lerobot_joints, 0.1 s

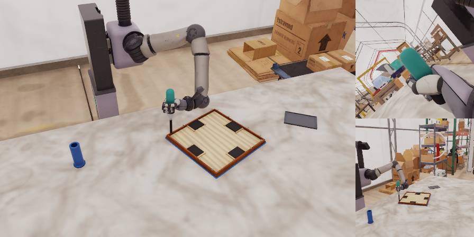R joints 116 24 -50 105 131 79 57, 73 -534 178, -69 -72 9, -71 70 9, 0, tips 30 49 89, 16 28 65, 5 26 64, -7 23 60. Torso joints 664. Base. Camera -233 -1495 914, 28 74 -61, 94 -35 0
{"j1.pos": 116.3, "j2.pos": 24.3, "j3.pos": -49.5, "j4.pos": 105.2, "j5.pos": 131.5, "j6.pos": 79.2, "j7.pos": 57.0, "grip.pos": 0, "thumb_x.pos": 30.1, "thumb_y.pos": 49.3, "thumb_z.pos": 88.6, "index_x.pos": 16.3, "index_y.pos": 27.9, "index_z.pos": 64.7, "middle_x.pos": 4.8, "middle_y.pos": 26.0, "middle_z.pos": 63.5, "ring_x.pos": -7.1, "ring_y.pos": 22.7, "ring_z.pos": 59.8, "t1.pos": 664.4, "forward.pos": 0.0, "left.pos": 0.0, "turn_left.pos": 0.0}

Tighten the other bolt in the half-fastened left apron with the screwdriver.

{"j1.pos": 116.7, "j2.pos": 23.8, "j3.pos": -50.0, "j4.pos": 105.7, "j5.pos": 131.3, "j6.pos": 79.5, "j7.pos": 57.0, "grip.pos": 0, "thumb_x.pos": 28.9, "thumb_y.pos": 60.5, "thumb_z.pos": 82.3, "index_x.pos": 16.3, "index_y.pos": 35.9, "index_z.pos": 41.7, "middle_x.pos": 5.5, "middle_y.pos": 38.9, "middle_z.pos": 46.4, "ring_x.pos": -7.2, "ring_y.pos": 34.5, "ring_z.pos": 39.6, "t1.pos": 664.3, "forward.pos": 0.1, "left.pos": 0.0, "turn_left.pos": 0.0}
